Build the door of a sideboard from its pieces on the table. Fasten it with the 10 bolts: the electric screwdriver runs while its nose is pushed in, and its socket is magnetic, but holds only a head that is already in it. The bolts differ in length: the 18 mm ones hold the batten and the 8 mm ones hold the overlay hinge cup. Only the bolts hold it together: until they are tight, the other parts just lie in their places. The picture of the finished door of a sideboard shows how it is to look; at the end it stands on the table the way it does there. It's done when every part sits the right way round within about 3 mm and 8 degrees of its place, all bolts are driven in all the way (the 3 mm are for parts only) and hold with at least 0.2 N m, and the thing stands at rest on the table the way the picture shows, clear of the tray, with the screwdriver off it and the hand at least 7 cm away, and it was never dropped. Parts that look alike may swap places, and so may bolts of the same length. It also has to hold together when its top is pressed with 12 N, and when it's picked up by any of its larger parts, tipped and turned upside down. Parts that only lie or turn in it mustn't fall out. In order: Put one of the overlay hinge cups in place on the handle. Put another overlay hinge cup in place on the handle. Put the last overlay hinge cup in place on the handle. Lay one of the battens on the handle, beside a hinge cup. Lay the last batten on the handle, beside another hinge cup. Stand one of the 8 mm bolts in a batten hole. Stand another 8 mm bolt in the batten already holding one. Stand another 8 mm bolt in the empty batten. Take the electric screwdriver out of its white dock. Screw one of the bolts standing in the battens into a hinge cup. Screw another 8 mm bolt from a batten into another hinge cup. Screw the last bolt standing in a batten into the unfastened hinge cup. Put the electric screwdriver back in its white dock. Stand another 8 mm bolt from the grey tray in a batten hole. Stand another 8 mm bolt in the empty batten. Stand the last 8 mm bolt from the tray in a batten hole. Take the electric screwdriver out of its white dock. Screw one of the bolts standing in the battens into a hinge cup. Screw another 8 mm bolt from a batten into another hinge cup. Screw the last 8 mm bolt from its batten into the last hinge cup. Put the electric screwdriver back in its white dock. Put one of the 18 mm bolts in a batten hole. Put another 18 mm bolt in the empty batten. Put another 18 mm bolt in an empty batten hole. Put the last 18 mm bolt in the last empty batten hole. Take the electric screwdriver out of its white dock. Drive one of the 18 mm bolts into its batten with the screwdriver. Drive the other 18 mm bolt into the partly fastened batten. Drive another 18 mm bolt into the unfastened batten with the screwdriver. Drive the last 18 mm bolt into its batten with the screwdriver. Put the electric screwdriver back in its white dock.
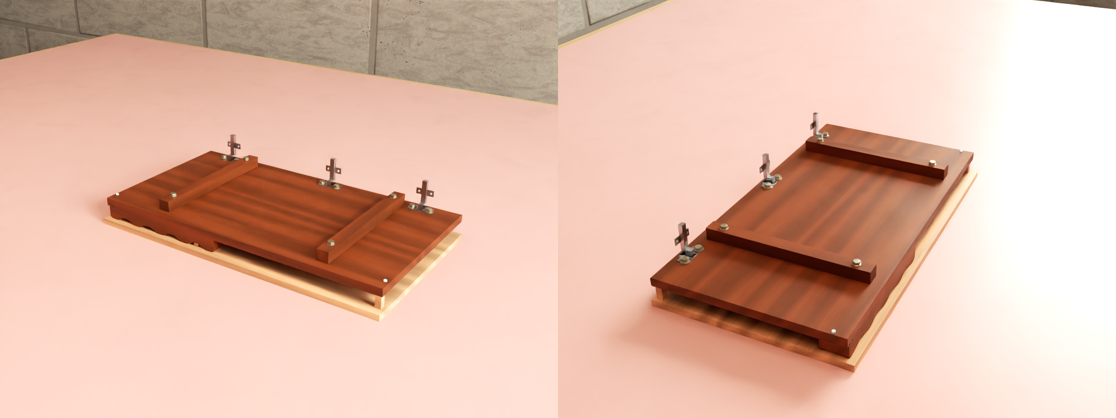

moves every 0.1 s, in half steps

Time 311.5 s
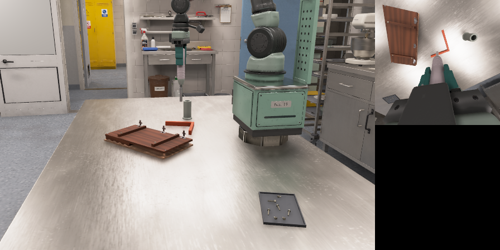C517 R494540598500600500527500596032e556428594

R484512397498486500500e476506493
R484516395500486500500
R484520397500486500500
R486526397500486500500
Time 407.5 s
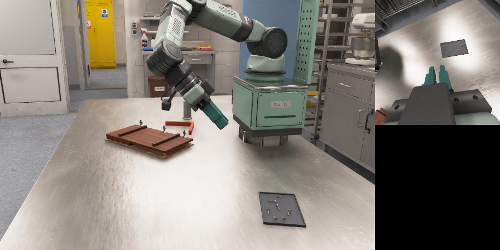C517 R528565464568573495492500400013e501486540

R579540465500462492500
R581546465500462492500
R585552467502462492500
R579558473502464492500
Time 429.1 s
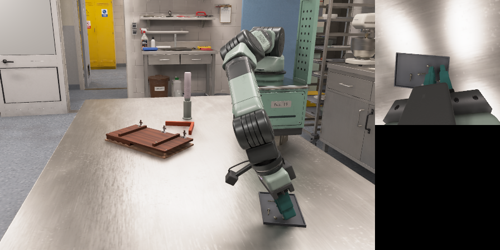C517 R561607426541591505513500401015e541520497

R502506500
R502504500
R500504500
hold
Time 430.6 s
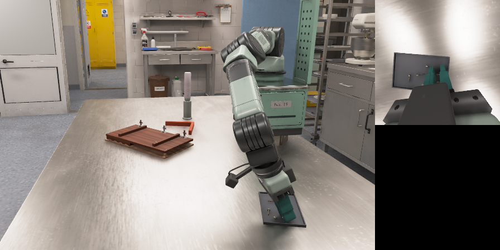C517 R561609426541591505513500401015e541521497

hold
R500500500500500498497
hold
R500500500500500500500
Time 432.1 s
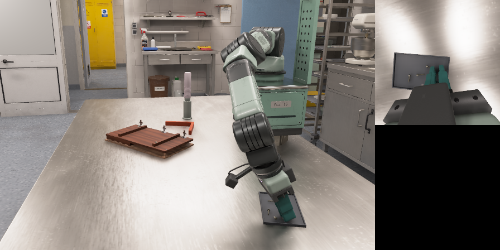C517 R561609426542591505513500401011e541521497

R500486500500506500500
R500494500500514500500
R500500498500524500500
R500500496500532500500
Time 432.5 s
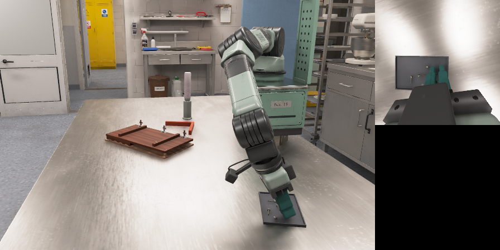C517 R561607426542591502504500400011e539517498

R502498496500536500500
R502498496500538500500
R500498496500538500500
R500500496500540500500
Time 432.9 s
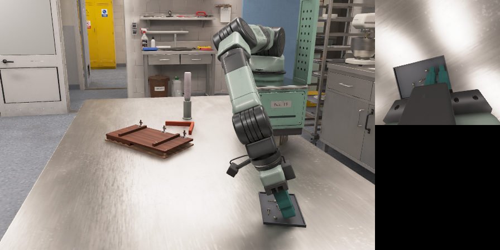C517 R562607425541591491477500403011e535510500

R500500496500540500500
R500500498500540500500
R500500498500540500500
R498500498500538500500
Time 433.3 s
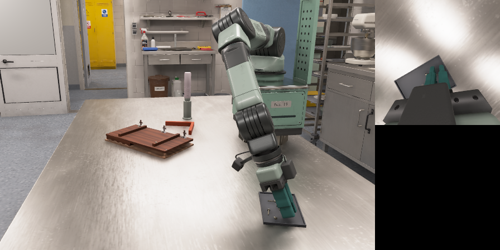C517 R561607425536591479450500413011e534504501

R500498496500538500500
R500500498500538500500
R500498496500540500500
R498500498500538500500
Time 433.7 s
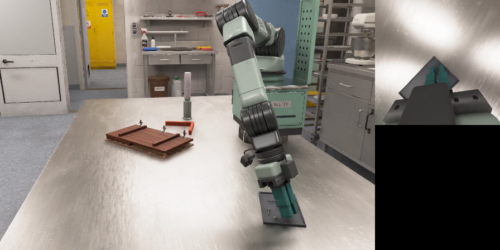C517 R561607424530591470428500430011e537498501

R498500498500538500500
R498502498500540500500
R498500498500540500500
R498500498500538500500
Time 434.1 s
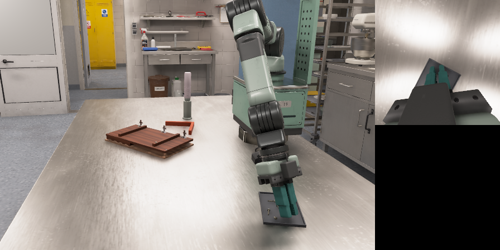C517 R561607423520591463412500453011e543492499

R498500498500540502500
R498500500500540502500
R500498500500538500500
R498500500500538500500
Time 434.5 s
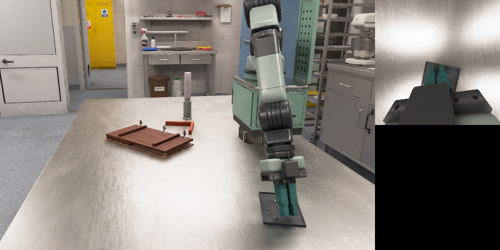C517 R560607423509591459402500479011e554488497

R498500500500538500500
R498502500500538500500
R498502502500536500500
R498502500500534502500
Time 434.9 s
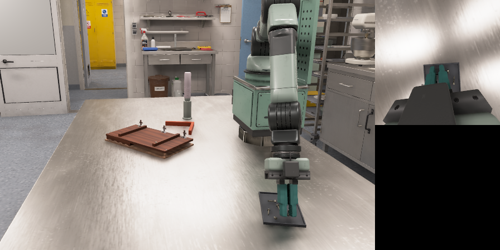C517 R560607423498591458400500506011e566487495

R498500500500528502500
R498502500500522500500
R498506502500514500500
R500510502
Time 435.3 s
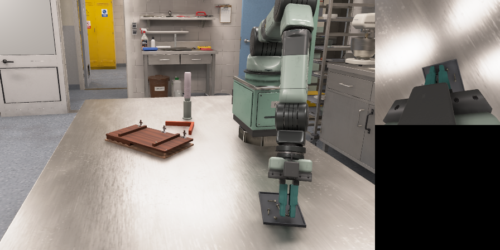C517 R559607423491591459402500522011e575488494

R500508500
hold
hold
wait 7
R500500500500500500504
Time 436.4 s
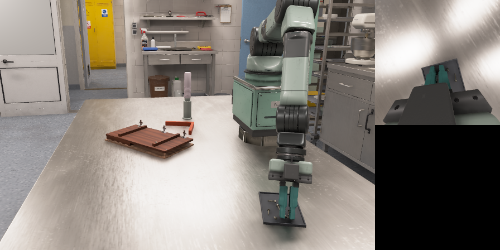C517 R559608423490591459403500522011e575488494

hold
hold
hold
R500498500
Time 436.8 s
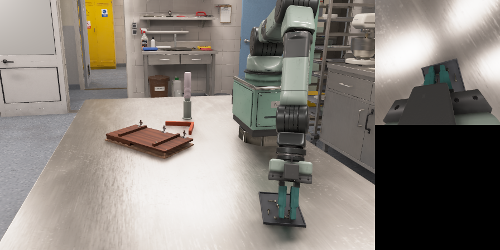C517 R559608423490591459403500522015e575488494

R500490500
R500480500
R500476500
R502478500502498500500
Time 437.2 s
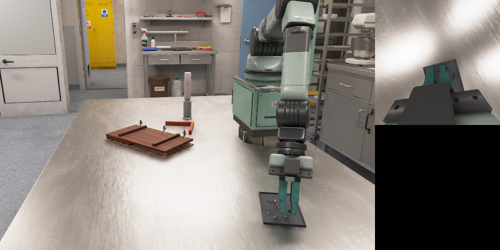C517 R559605424490591459403500522015e575486494

R504480500504490500500
R504482500504482498500
R506488500506474498500
R508492500508468498500
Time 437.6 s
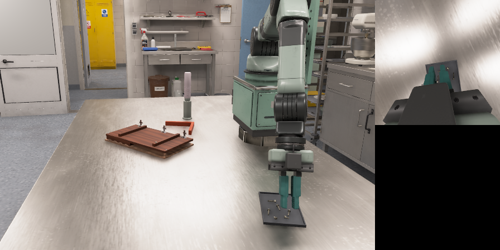C517 R561602424497592461400500508015e571483496

R510494500510464500500
R508494500510462500515
R510496500512462500500
R508498500512462500500
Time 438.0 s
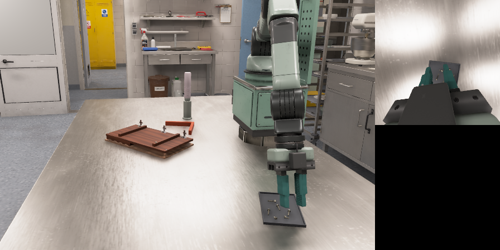C517 R563600424506595469402500481030e564484496

R508498502510464502500
R508498502510464502500
R508498502510462504500
R508500502510462504500e498516496
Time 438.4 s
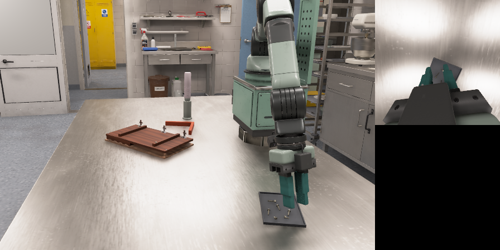C517 R564600424510597478410500456030e561486496

R506500502508462504500
R506500500508464504500
R504498502510462506500
R508498500508462506500
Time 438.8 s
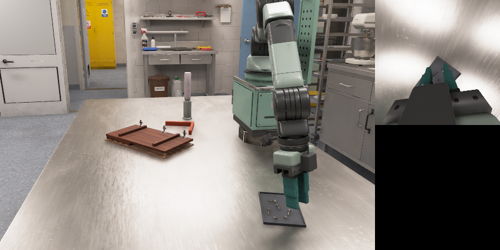C517 R565600424511599487425500434030e561489495

R508500502508462508500
R504502502508464508500
R506500500508462508500
R504500500506462508500
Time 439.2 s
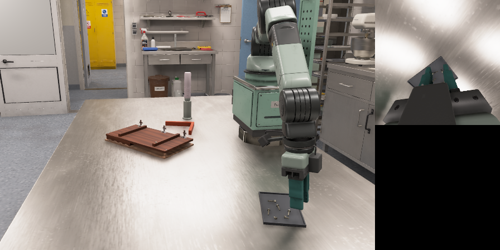C517 R567600425508600495445500416030e562493494

R506500500504462508500
R504500500504464510500
R504500500504466510500
R502498500504472508500
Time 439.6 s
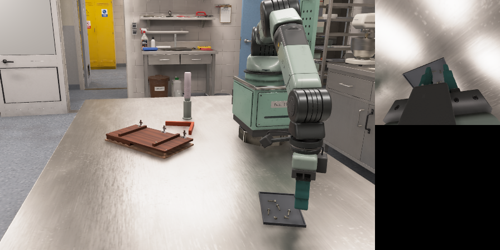C517 R567600425502600499468500405030e564495493

R502500500502476506500
R502500498502482504500
hold
hold
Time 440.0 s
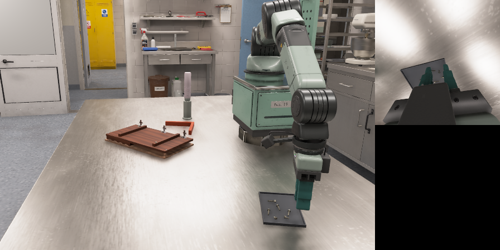C517 R568600424500600500478500403030e565496492

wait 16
R500500500500500500497
R498500500498500494500
R498500502496500488500
R494500502495500480497
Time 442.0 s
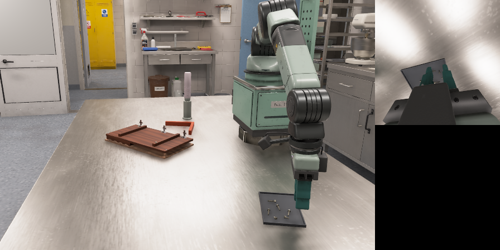C517 R567600425506600499478500402024e563496493

R494500502493500474500
R490500502493500468497
R492500502491500464500
R490500502491502462497
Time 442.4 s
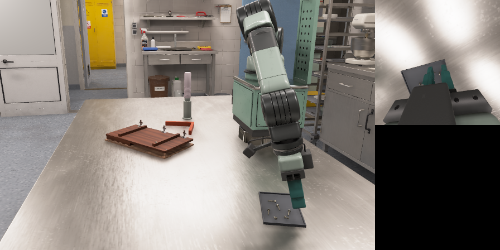C517 R566600425528596493478500403018e549497496

R492500502491502462500
R490500502491500462497
R492500502491500462500
R490502504491502462500
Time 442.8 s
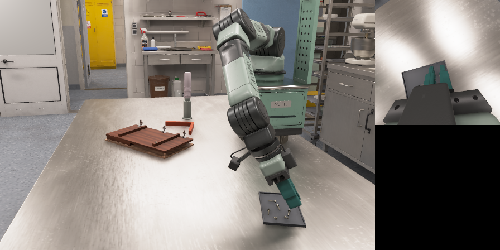C517 R564600425553584488477500403015e535505501

R490504504491502462500
R490506502491500466500
R490508502491500472500
R492516502495500476503
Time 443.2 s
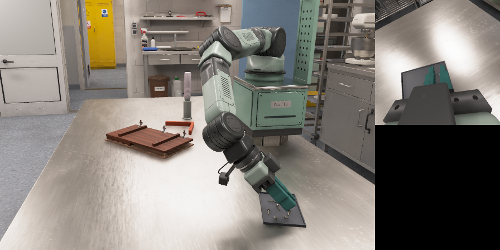C517 R562601426570569483477500403015e526517505

R496520502497500482500
R498522502498500490497
R498514500
R500508500
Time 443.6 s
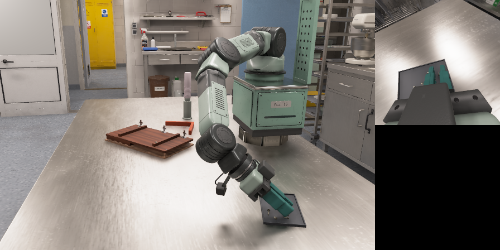C517 R561605426574564482477500403015e525525506

hold
hold
hold
R500500500500500500503
R500500500500500500503
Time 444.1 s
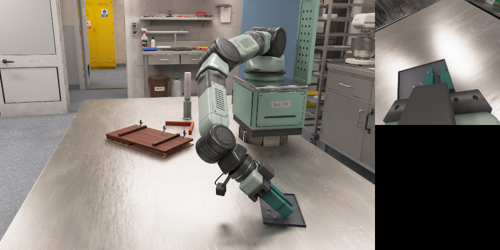C517 R561605426574565482477500403018e525525506

R500500500500500500497
hold
hold
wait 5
R500500500500500500503
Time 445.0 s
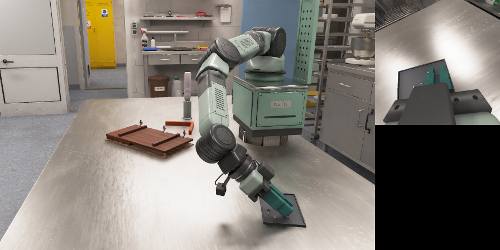C517 R561605426574565482477500403014e525525506

hold
hold
R500500500500500500497
R502504498
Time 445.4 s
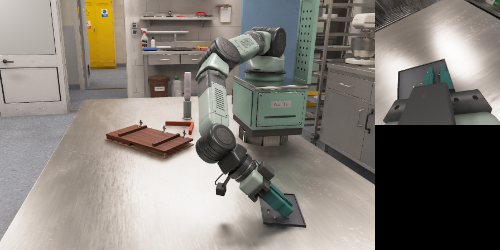C517 R561605426574565482477500403017e525525506

R502508498
R502510500
R500508500
R500506500
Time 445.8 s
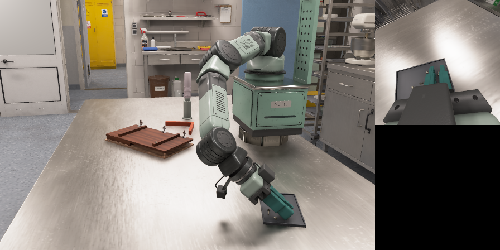C517 R562607426574565482477500403013e526527506

R500504500
R500504500
R500504500
R500504500
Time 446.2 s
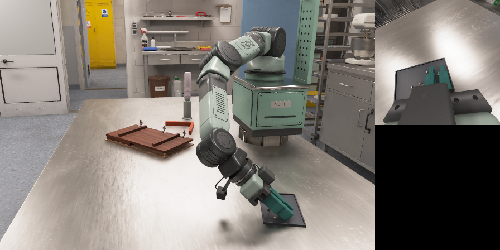C517 R562608426574565482477500403013e526528506

hold
R502502500
R500500500
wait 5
R502500500500500500495
hold
hold
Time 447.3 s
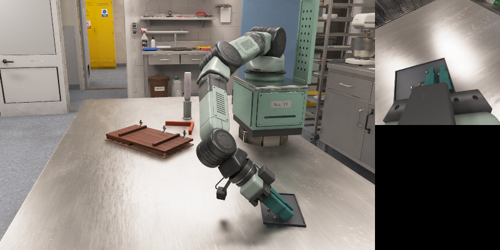C517 R562608426574565482477500403009e526528506

R500500500500500500497
hold
R500500500500500500497
hold
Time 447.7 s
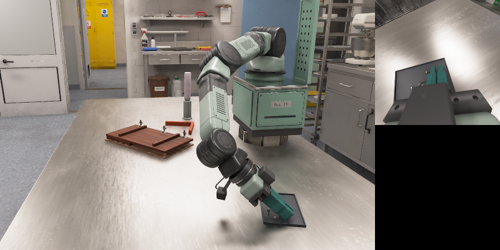C517 R562608426574565482477500403006e526528506

hold
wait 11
R500494500
R500484500
R500476500
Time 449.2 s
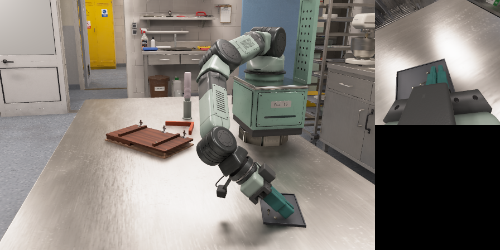C517 R562606426574565482477500403006e526526506

R500474500
R494470506500502502500
R483466515500502504500
R467466533502504510500
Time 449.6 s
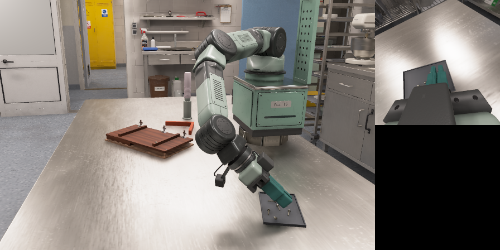C517 R560599428573566481476500403006e522519508

R448470554505504514500
R435476568507506518500
R429480575507506520500
R425484581507506524500
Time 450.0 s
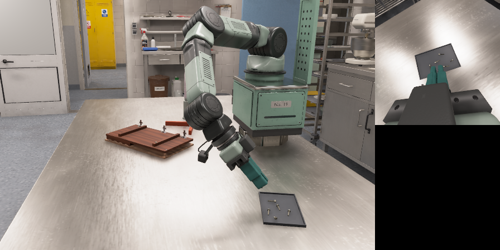C517 R547595442562576481471500404006e513503517

R423490583507506524500
R423494583507508522500
R423494581507508520500
R425494579509506522500
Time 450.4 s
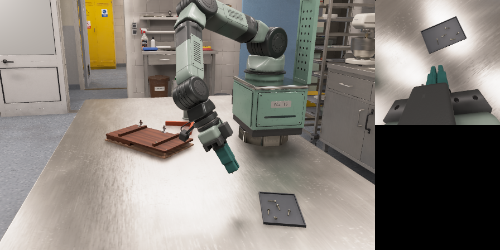C517 R531593459548586482466500406006e508488527

R423496581509506522500
R423498583509506522500
R423498585509508522500
R423498583511508522500e511450526
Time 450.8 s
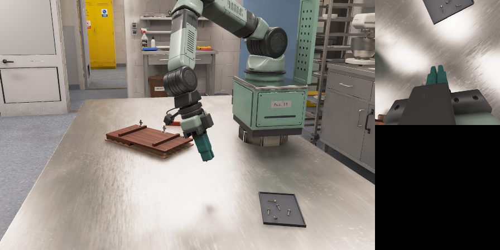C517 R515593476533593485461500408006e508477536

R423498581511506522500
R421498585511506522500
R423500585509508520500
R423500585509508522500
